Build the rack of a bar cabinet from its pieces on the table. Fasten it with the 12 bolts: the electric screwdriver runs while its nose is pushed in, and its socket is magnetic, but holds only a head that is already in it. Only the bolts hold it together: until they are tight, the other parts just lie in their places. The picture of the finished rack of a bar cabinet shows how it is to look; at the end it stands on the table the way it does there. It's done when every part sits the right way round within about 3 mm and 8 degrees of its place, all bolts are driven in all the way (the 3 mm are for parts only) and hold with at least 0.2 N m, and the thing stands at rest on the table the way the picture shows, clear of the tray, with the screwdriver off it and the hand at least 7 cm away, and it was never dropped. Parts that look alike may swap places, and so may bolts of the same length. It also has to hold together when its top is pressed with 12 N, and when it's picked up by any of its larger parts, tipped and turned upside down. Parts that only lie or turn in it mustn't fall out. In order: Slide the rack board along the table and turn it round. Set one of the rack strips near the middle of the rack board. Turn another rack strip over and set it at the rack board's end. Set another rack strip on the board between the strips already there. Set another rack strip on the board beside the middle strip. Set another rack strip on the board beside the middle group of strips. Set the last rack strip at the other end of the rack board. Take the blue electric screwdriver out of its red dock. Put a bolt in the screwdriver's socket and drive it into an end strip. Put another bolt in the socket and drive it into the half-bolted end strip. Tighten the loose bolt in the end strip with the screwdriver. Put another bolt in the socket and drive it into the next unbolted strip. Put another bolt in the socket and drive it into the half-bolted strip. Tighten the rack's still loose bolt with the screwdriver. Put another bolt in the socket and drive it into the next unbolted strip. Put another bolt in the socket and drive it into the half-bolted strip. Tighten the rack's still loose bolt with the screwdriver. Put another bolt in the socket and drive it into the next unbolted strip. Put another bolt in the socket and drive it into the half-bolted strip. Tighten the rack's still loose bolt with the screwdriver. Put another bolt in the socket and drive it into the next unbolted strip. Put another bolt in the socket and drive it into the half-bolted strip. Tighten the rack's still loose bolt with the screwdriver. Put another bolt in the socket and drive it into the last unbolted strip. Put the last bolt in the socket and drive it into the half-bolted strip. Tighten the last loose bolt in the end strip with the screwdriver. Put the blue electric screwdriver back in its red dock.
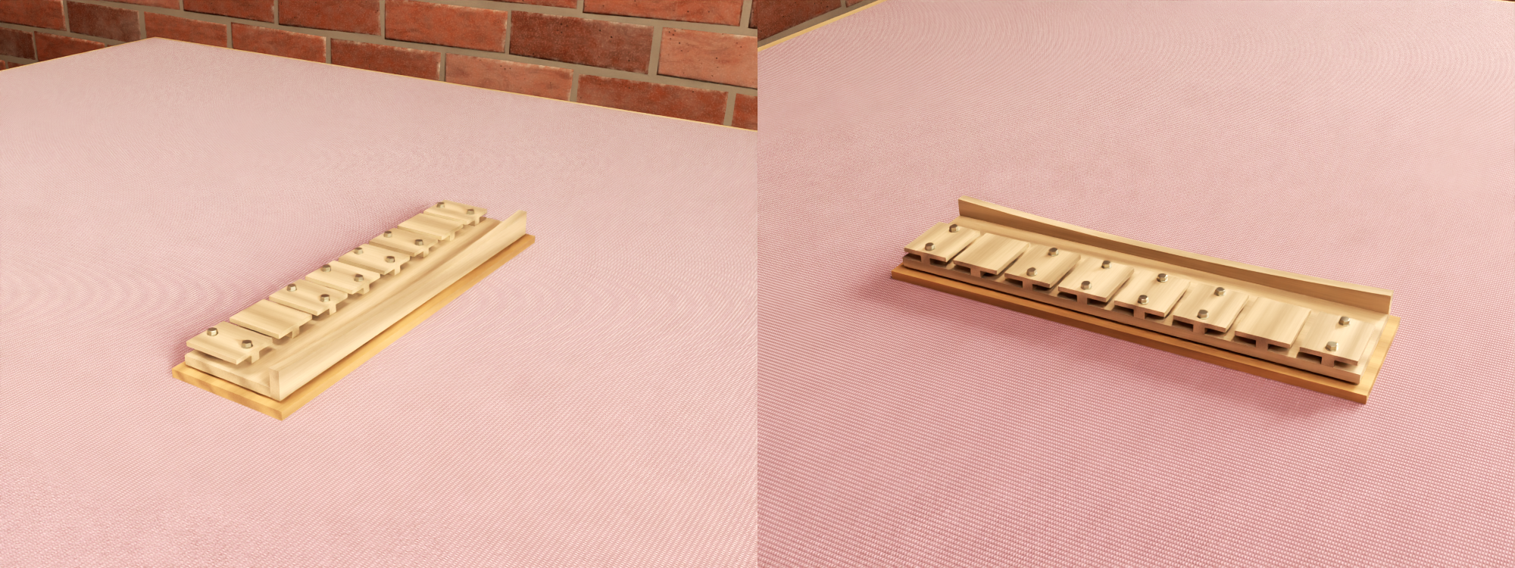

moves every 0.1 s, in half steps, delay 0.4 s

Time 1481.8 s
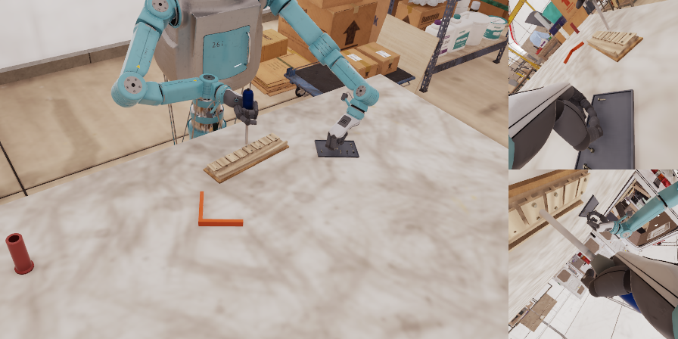C540 R514721579526504404597501526000t537563603i519534573m506533572e417701584 L591761598500600500572500569000t518462607i519449607m507457569e581702676

hold
Rm500511485
hold
hold
Rm501511485
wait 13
Rm500511486 L502496505501504498500
L501488514501510498500
L500484532501518498500
L500488550498528499500
L502492567500536500500i500501500
Ri503513483 L502498579500542500500
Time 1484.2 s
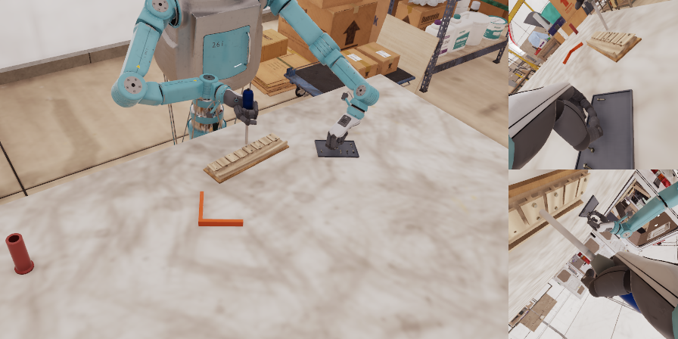C540 R514721579526504404597501526000t537563603i519534573m506533572e417701584 L591760599501600500574499568000t518462607i519449607m507456570e582702676

L502508579502542501500
Rm500511485 L502520570503536502500
L501524548503526504500
L500526530501516503500
L499522513502508501500
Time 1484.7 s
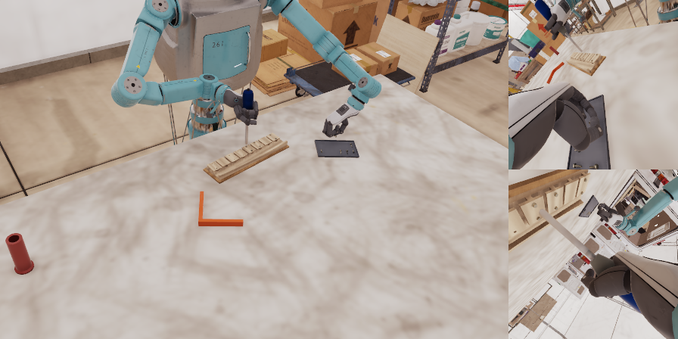C540 R514721579526504404596501526000t537563603i520534573m506533572e417701584 L591758615502600499590499543000t518462606i519449608m507456570e587704686

L500518504
L501510498i500502499
L503506499
hold
hold
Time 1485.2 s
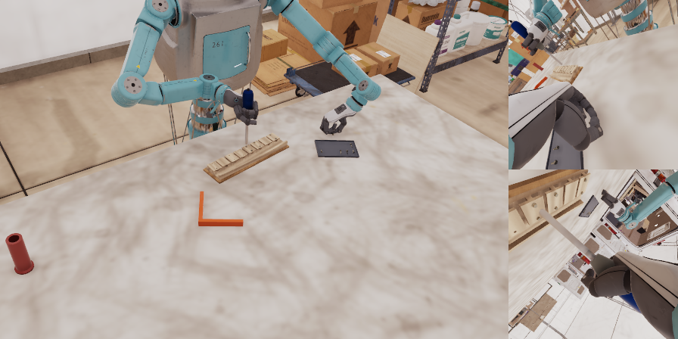C540 R514721579526504404597501526000t537563603i520534573m506533572e417701584 L591764624500600500596500526000t518462606i519448608m507456570e588706690

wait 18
Ri502512482
Rm499511484
hold
hold
hold
Rm500511485
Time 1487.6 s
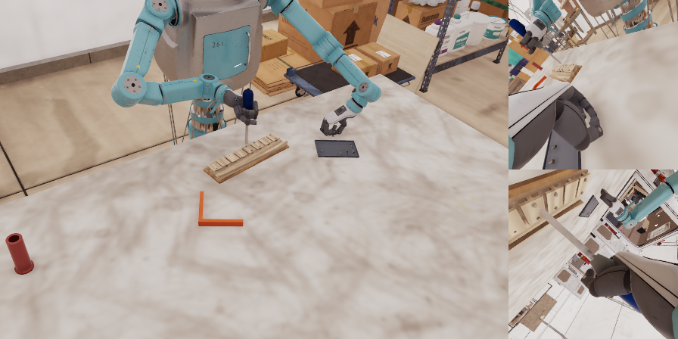C540 R514721579526504404597501526000t537563603i520534573m506533572e417701584 L591765624500600501596500526000t518462606i519449608m507456570e587706689

hold
hold
hold
Rm501511485
hold
hold
Ri502513483
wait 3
Rm500511485
Ri503513483
Lt500499500i500501499
Lt500499500i500501500
Lt500501500i500499500
Lt500502500i500498500
Lt500503500i500497500
Lt500504500i499496500
Lt500502500i499496501
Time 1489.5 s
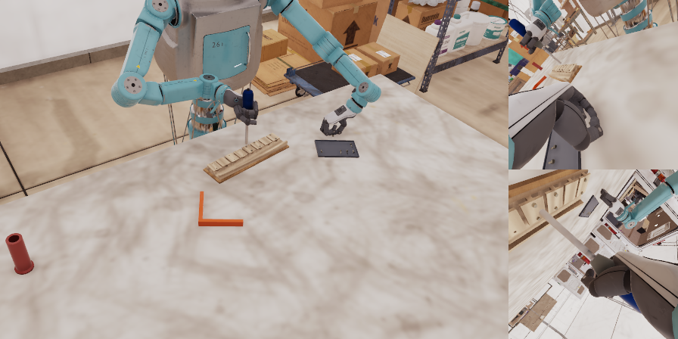C540 R514721579526504404597501526000t537563603i520534573m506533572e417701584 L591765624500600501596500526000t518462607i519449608m507456570e587706689

Lt500499500
Lt500499500i499498500
hold
Li500498500
Li500500501
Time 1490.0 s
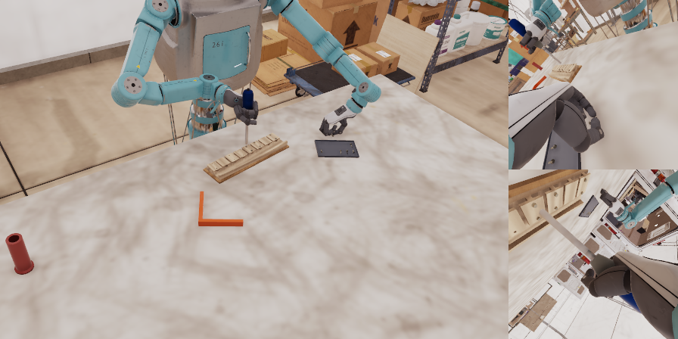C540 R514721579526504404597501526000t537563603i520534573m506533572e417701584 L592765624500600501596500526000t518465607i519445608m507456570e587706689

L500496500
L500492500
L500486500499496497500i500498500m500500501
L497480501499490493500i500499499m500500502
L496478503502480485500i500499499e517500539
L496478503501466478500m499500502
L495480502499454472500m499500502
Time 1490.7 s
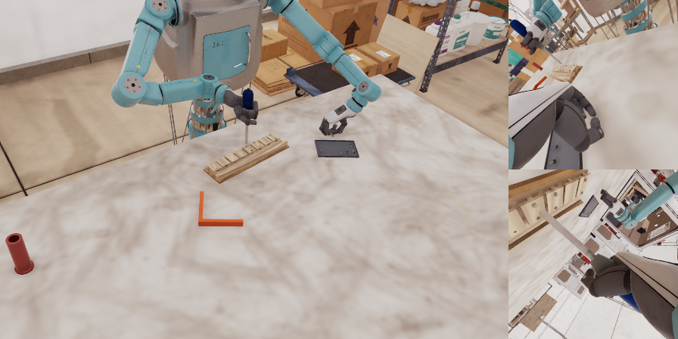C540 R514721579526504404597501526000t537563603i520534573m506533572e417701584 L591764624500600501596500527000t518464607i518443609m507456570e587706689

L492482502496442470500m500500502
Ri502513483 L492486502492434473500m500500502
L494488503488430477500
L495488502487428482500
L496490500487426486500
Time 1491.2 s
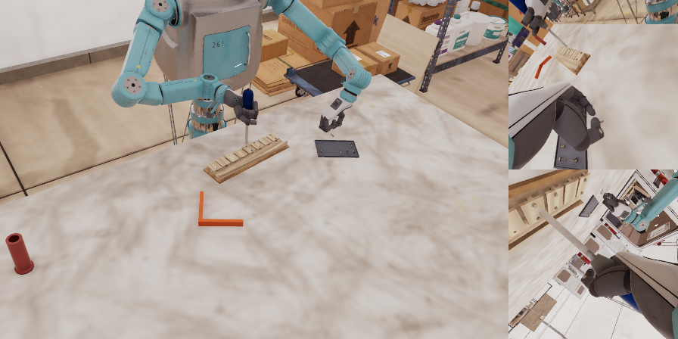C540 R514721579526504404597501526000t537563603i520534573m506533572e417701584 L591758624519598504583482553000t518464607i519442608m506457573e591707700

L497490501484426491500
L500490500485424494500
L502490501486424497500
L500492500484424500500
L502492501485426503500
